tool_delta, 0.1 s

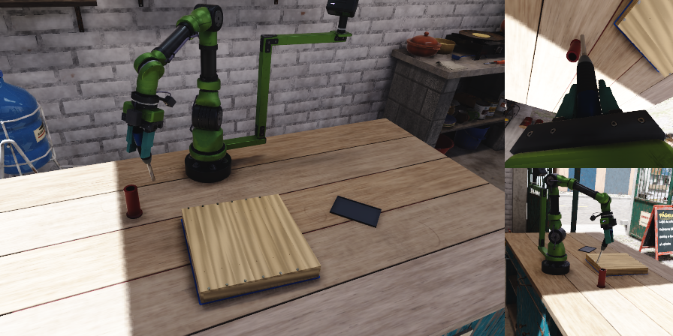R -279 505 840, -18 96 -21, 90 8 -43, 36. Camera 751, 3 55 84, 100 -5 0

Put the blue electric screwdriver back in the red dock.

R494478497511494527464
